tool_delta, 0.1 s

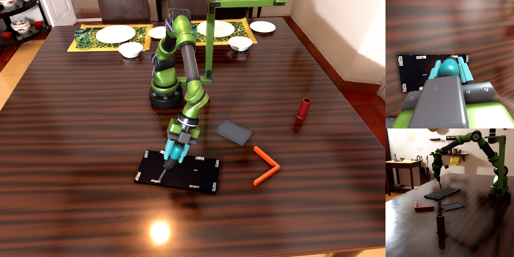R -66 705 584, -35 87 -34, -93 -38 -2, 40. Camera 865, 0 70 71, 100 0 0

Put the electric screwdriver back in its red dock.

R505512487509501502490
